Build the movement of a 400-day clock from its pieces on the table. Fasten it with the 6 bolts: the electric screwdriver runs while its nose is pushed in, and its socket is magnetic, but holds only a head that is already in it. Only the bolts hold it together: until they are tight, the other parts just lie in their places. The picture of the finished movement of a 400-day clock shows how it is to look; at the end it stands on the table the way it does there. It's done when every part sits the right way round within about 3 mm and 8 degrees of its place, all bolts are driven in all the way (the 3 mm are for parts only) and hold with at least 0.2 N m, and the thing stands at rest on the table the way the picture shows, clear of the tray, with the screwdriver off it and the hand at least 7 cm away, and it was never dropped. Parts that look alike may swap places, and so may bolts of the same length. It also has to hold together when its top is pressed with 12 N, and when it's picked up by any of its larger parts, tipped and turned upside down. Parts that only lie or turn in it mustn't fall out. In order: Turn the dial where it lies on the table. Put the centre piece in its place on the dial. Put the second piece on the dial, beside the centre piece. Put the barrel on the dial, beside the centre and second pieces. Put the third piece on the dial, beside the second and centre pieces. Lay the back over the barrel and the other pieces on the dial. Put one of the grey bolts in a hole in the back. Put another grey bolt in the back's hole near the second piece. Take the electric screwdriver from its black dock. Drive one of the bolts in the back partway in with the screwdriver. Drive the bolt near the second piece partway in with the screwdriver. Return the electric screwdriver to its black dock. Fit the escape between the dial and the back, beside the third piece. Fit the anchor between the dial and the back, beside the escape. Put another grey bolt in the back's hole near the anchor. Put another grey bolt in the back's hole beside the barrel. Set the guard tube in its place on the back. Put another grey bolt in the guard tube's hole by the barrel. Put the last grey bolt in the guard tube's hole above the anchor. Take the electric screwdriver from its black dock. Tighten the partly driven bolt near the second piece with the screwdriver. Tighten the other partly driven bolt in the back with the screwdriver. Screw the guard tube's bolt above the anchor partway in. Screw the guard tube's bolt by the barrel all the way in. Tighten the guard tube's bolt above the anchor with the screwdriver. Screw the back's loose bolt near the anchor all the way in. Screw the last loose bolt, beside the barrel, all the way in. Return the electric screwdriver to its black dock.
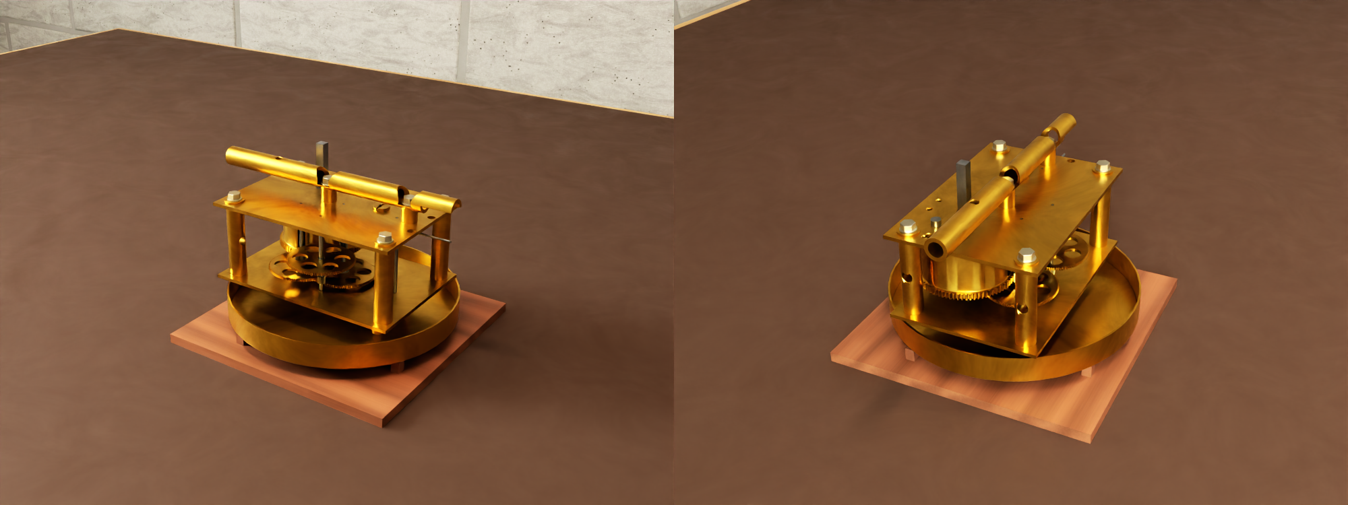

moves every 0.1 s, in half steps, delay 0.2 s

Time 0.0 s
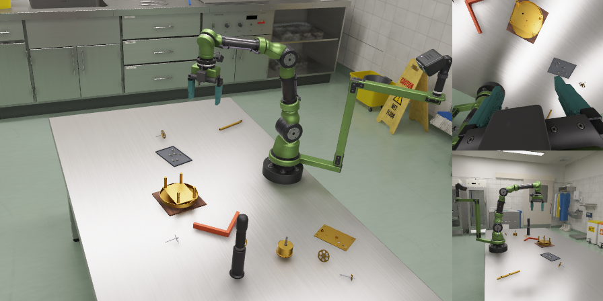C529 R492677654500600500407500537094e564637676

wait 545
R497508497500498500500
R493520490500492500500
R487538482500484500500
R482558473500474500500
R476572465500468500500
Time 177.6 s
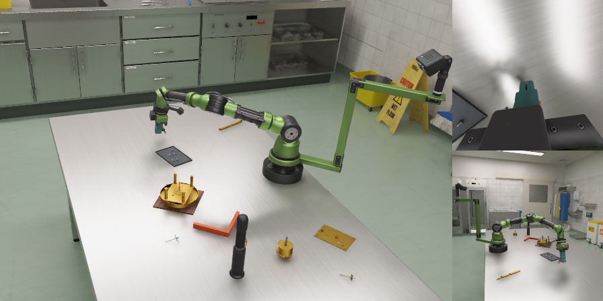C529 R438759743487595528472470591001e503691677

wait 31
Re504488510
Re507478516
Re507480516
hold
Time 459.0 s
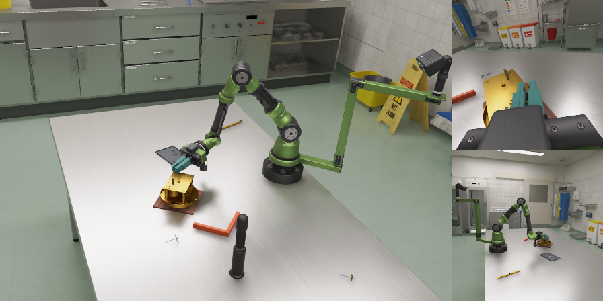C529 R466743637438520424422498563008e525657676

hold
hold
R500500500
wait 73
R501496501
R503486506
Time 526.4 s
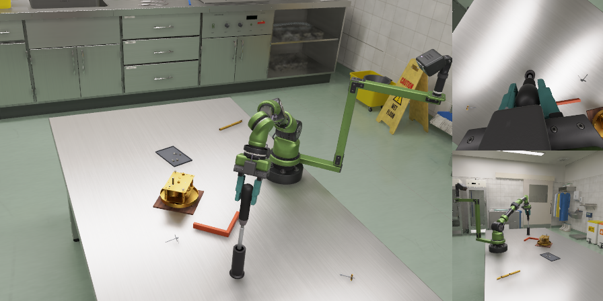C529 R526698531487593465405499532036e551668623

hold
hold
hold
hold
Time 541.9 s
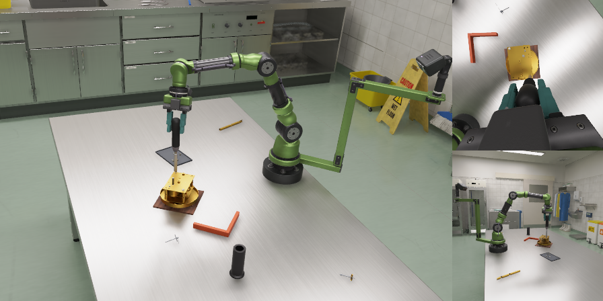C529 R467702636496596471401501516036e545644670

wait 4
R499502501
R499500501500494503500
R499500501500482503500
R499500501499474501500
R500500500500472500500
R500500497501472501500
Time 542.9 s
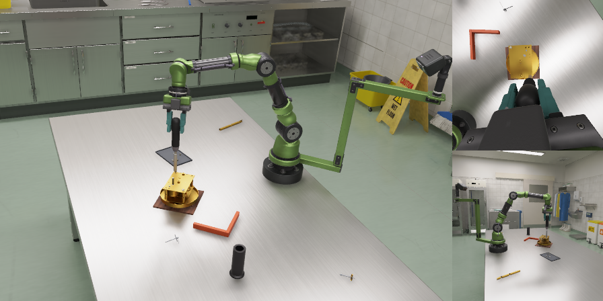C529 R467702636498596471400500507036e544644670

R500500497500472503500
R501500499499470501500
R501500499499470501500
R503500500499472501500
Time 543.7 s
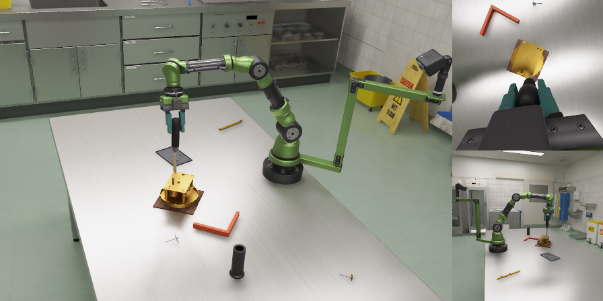C529 R468702636510596473407500464036e538648670

R503502503500472500500
R501502504499472499500
R500502500499470499500
R500502497499476501500
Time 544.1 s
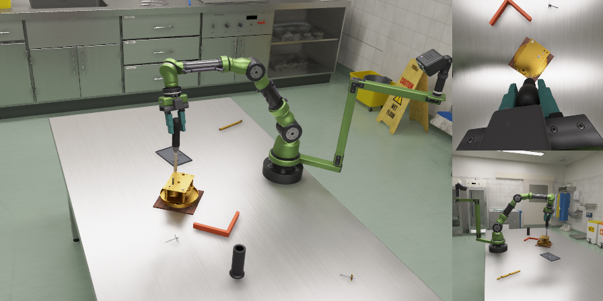C529 R468702637516596476416500445036e535649671

hold
R500502497
R500502497497500500500
hold
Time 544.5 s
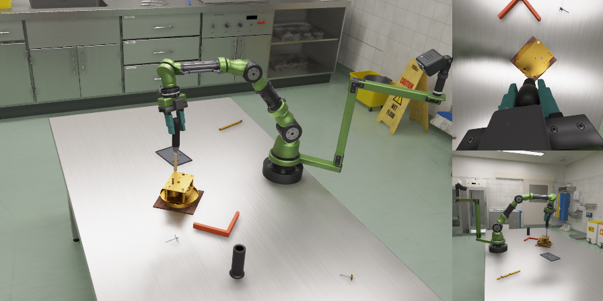C529 R469702637519596479425500434036e532651670

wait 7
R500496497
R500490497
R500480497
R500472500
R501472496
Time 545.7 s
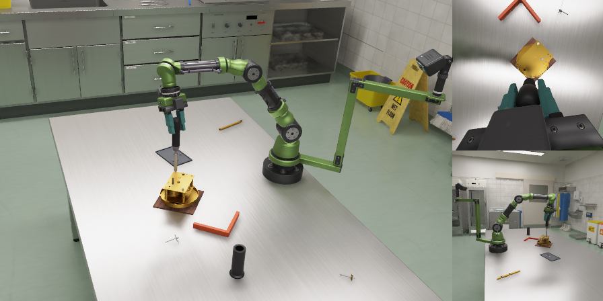C529 R469701636519596478425500434036e532651670

R504476493
R506484494
hold
R500498500
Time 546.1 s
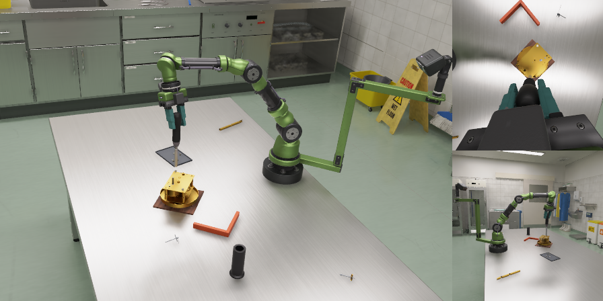C529 R469696635519596478425500434036e532651670

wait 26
R497498503
R494498506
R494504506
R497510506
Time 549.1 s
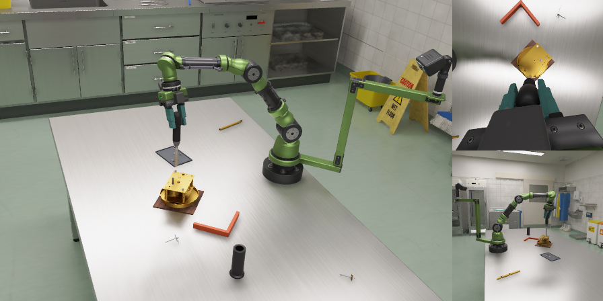C529 R469695636519596478425500434036e532651670

R499516504
R499518501
R500514500
hold
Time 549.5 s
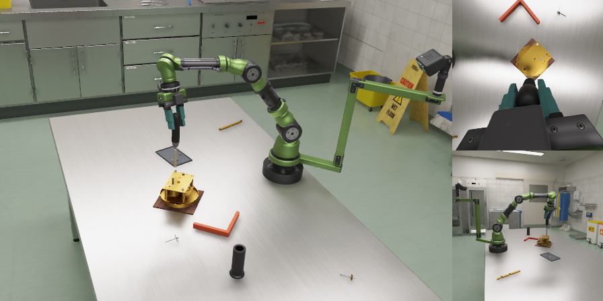C529 R468698637519596478425500434036e532652670

R500500500
hold
hold
hold
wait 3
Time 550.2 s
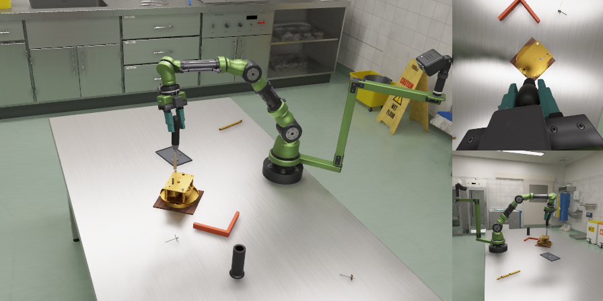C529 R468700637519596478425500434036e532651670

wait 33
R500498503
R503498506499500501500
R504500507497500503500e514490500
R503502508494500503500
R503502508494500503500
R506502509496500501500e514490497
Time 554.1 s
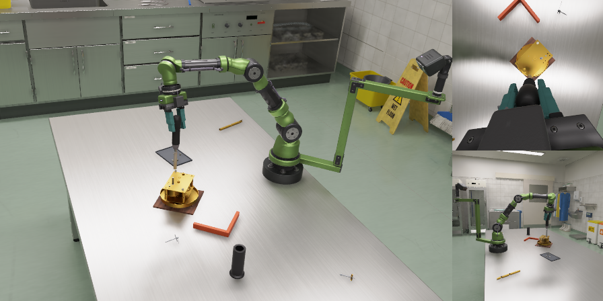C529 R469700638518595476425498434036e533650671

R507502507497500503500
R507500507497500503500
R506500511496500501500
R506500511494500503500
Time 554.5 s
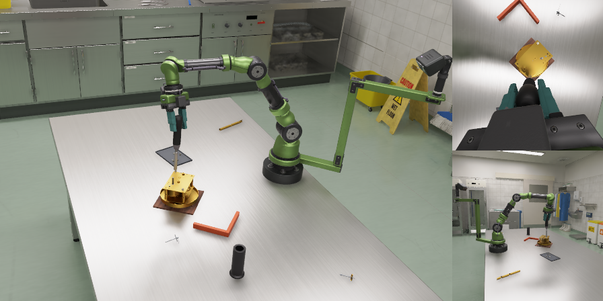C529 R470701639516595473425494435036e536648671

R506500509494500503500e514492500
R504502507496500501500
R503500506496498501500
R501498504499500501500
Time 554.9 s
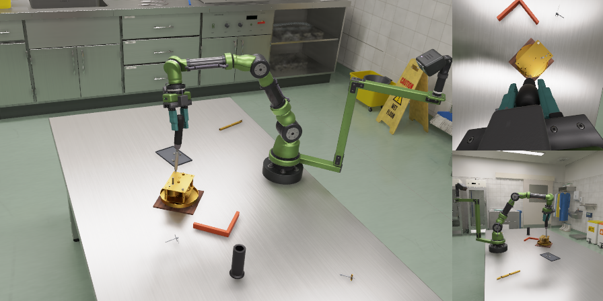C529 R471701642514594469425490435036e539646672

hold
hold
hold
hold
hold
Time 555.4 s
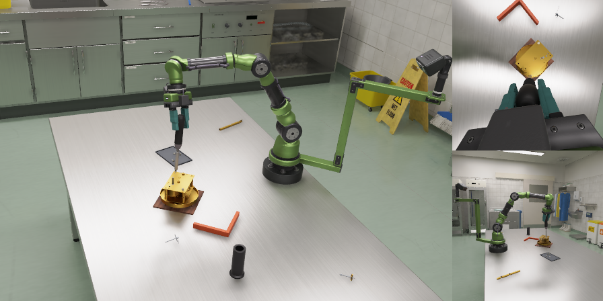C529 R471701642514594468425489435036e540646672

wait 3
R499498499
hold
R499500499
hold
R500498500
hold
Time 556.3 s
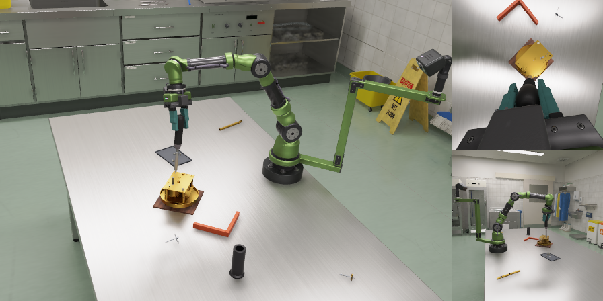C529 R471702642514594468425489435036e540646672

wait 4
R500502500
R499504499500502500500
R499502496499514499500
R497502497497526497500
R499502499497530497500
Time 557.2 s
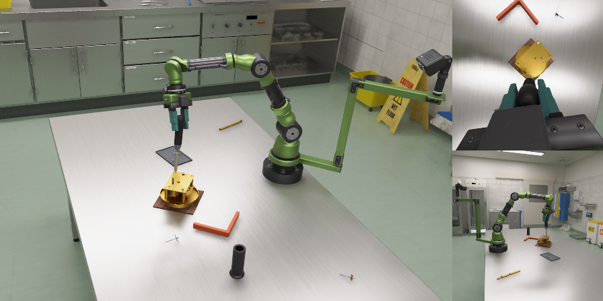C529 R471702642513594468424489435036e540646672

R499502499499532496500
R499502499499532496500
R499502499499532496500
R499502499497532497500
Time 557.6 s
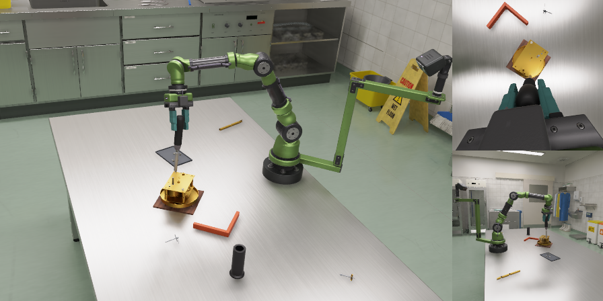C529 R471702641508593464412490453036e543645672

R499502499497532497500
R497502497499532496500
R497502497499532496500
R499502499497532497500
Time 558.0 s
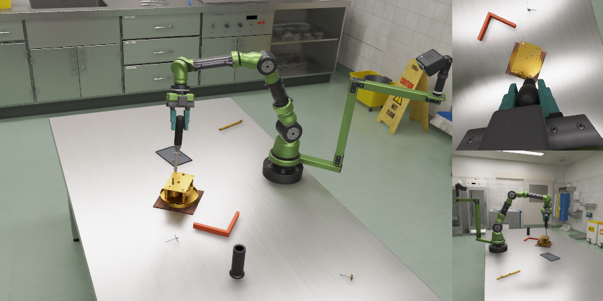C529 R470702641502592462403492476036e546643672

R499502499497532497500
R497502500497534497500
R497502500497530497500
R499502499499518499500
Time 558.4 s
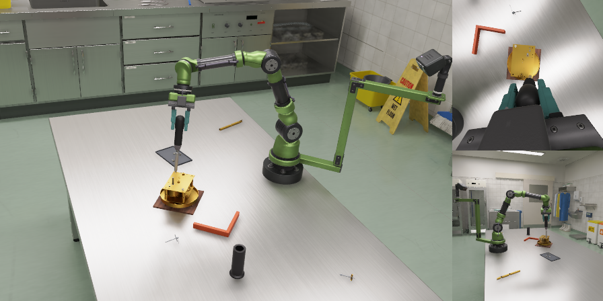C529 R470702641495592461400495501036e550641672

hold
R499504499
hold
hold
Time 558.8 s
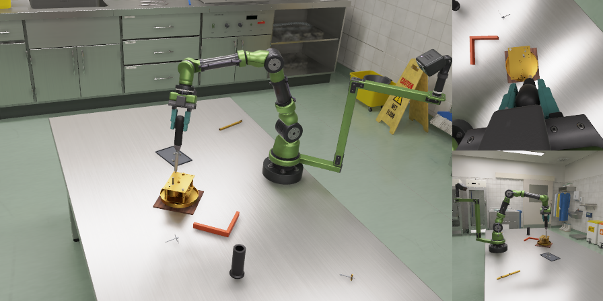C529 R470702641490592461401496516036e552641672

hold
hold
hold
hold
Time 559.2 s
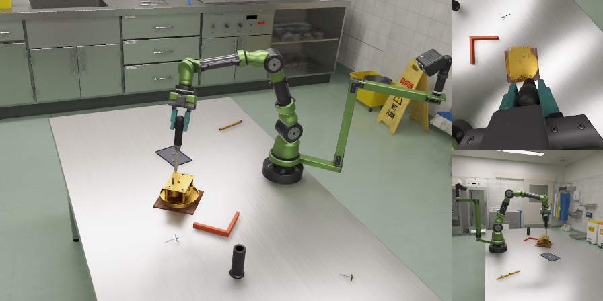C529 R469702641491592461401496516036e552641672

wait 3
R500502500
R501502501
R501502501501490501500
R501502501501478501500
R500504500501472504500
R500504500501470504500
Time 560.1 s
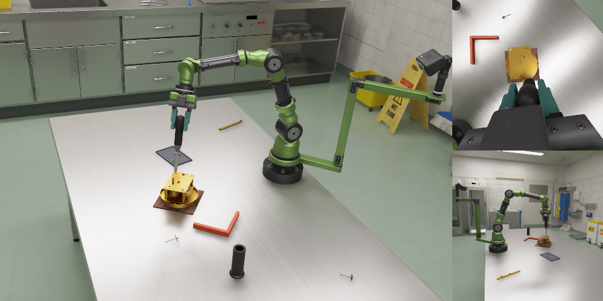C529 R470702641491592461401496513036e552641672

R499502499501470504500
R499504499501470504500
R500504497503470506500
R503502497501470507500
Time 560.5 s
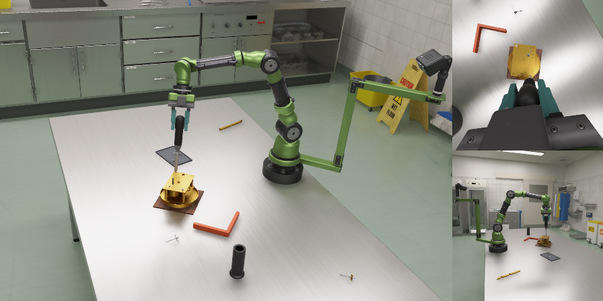C529 R470702641498592461400494493036e548642672

R503502497500470506500
R503502497501470504500
R503504500501470504500
R503500503500470503500
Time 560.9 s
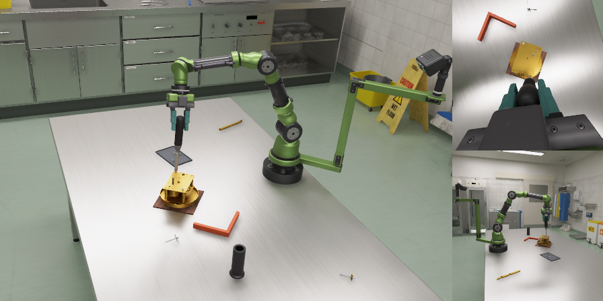C529 R471702641503593463405492471036e545643672

R501498504500470503500
R501498504500470503500
R500498503501472501500
R500498500501472501500
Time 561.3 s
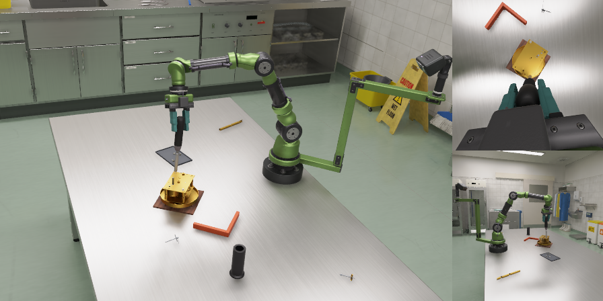C529 R471703641509593465414489451036e543644672

R500498500501482501500
R500500500
hold
R500500500500500500500
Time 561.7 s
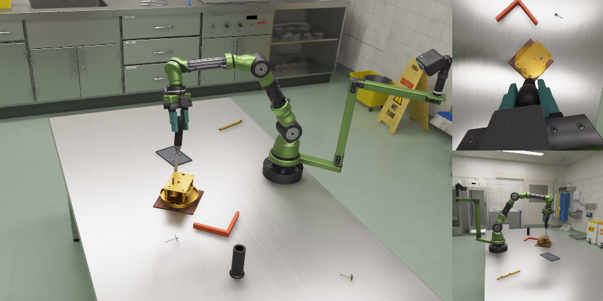C529 R471703641514594468425489435036e540646672

hold
hold
hold
hold
